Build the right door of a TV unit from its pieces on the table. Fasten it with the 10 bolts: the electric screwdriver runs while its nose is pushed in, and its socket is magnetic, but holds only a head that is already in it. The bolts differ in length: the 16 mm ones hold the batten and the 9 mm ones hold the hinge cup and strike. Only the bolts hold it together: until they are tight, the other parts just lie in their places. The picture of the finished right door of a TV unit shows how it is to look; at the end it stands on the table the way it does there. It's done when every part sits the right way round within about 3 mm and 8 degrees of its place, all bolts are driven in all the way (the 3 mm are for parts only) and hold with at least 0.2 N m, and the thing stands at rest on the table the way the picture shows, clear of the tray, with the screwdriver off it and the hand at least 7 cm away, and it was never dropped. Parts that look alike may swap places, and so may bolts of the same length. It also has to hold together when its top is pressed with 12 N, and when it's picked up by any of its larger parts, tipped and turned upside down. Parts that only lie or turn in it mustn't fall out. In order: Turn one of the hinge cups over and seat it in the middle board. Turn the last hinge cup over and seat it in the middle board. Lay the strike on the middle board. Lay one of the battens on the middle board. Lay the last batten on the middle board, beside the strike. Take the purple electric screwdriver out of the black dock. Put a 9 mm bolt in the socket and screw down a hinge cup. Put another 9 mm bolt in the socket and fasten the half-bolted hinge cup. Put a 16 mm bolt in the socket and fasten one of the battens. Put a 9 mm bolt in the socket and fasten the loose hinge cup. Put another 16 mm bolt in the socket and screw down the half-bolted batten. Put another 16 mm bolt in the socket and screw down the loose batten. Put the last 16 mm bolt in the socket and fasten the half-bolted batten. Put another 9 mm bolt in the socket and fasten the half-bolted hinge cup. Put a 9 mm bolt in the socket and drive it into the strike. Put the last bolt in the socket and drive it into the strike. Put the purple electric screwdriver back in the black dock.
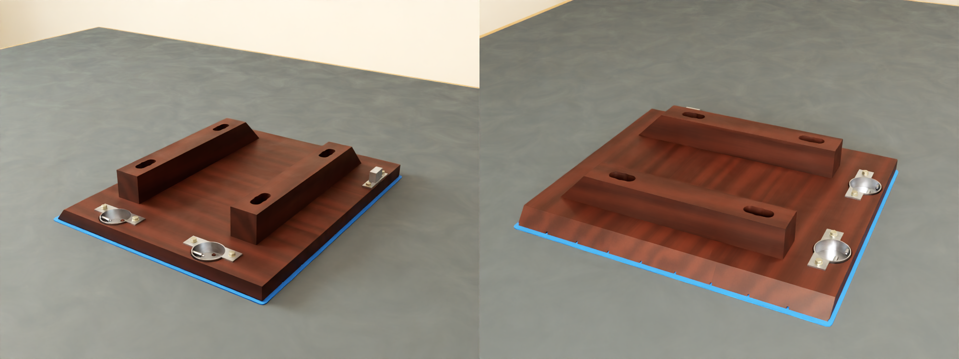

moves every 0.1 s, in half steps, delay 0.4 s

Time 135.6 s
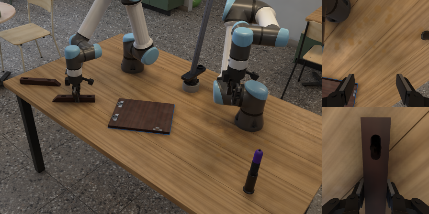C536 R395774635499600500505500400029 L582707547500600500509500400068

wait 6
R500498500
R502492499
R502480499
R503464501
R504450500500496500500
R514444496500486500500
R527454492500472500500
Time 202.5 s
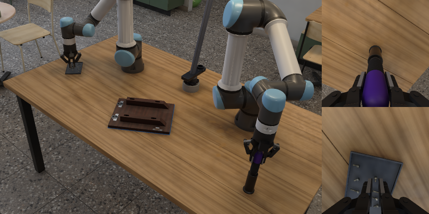C536 R371770717500600500405500469010 L602735484500600500599500483031

R502508499
R500508500
R500506500
R502504499
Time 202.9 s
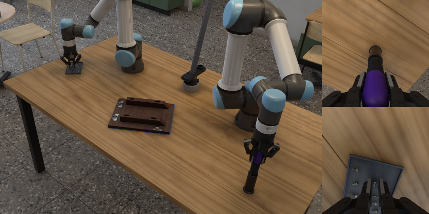C536 R372772715500600500406500466010 L602735484500600500599500483031

R501504497
R501504497
R500504500
R500504500
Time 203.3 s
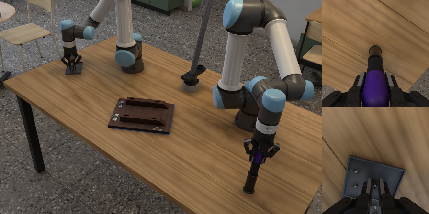C536 R372773715500600500406500465010 L602735484500600500599500483031

R500500500 L500500500
hold
hold
hold
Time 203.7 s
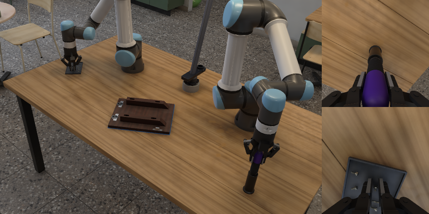C536 R372774715500600500406500465010 L602735484500600500599500483031

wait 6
R500498500
hold
R498500501
R498500501500500500497
R498500501500500500505
R500500500
hold
